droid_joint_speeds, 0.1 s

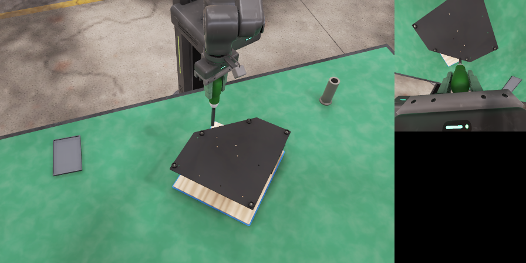R joints 30 34 82 0 64 144, 460 -305 323, -1 0 -100, 11 -99 0, 36. Torso joints 543. Camera 996 -699 1057, -49 31 -81, 53 85 0

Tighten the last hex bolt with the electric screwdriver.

[-0.24, -0.09, 0.13, 0.00, -0.03, -1.07, 0.76, 0.000]
